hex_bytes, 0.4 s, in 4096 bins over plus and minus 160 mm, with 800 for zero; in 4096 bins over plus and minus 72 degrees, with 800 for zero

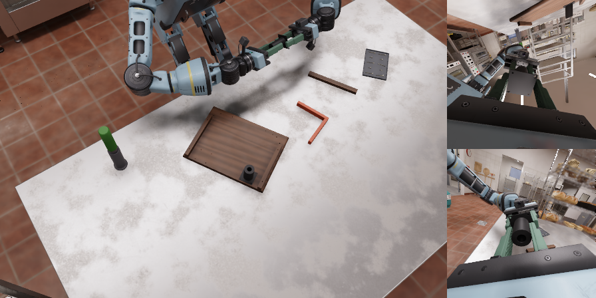R 198 1024 993, 81 0 58, 50 -50 -70, 33. L 228 1026 1013, -81 0 -58, 50 -50 -71, 52. Base. Camera 1961, 1 88 48, 100 -1 0

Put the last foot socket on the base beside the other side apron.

8007F47F9800800800FFF7FE7FF7EE80080080057E800800800
